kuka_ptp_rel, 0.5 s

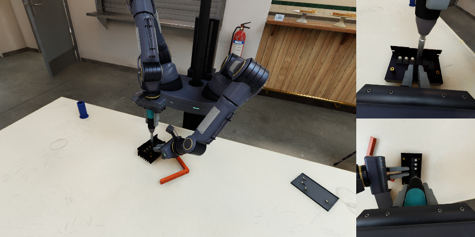R joints -28 38 -10 109 -20 40 47, 421 -78 919, 2 0 -100, -18 -98 -1, 33. L joints 5 72 8 87 37 45 42, 442 -42 795, -24 -79 -56, -95 30 0, 11. Torso joints 542. Base. Camera 1037 223 1420, -78 -24 -57, -33 94 6

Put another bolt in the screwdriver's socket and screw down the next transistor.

R: PTP_REL {A1 0.04, A2 0.69, A3 -0.10, A4 0.12, A5 -0.10, A6 -0.79, A7 0.20}
R: GRIP(0.2)
L: PTP_REL {A1 -0.02, A2 0.01, A3 -0.02, A4 -0.06, A5 -0.01, A6 0.05, A7 0.04}
